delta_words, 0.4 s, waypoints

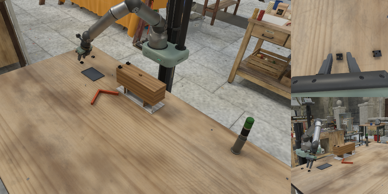R -425 814 1376, -38 88 28, 59 0 81, 35. Base. Camera 1620, 4 65 76, 100 -6 0

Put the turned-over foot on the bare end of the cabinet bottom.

R left 4 down 1 away 2 tipnear 13 tipright 18 open 3 B500500500
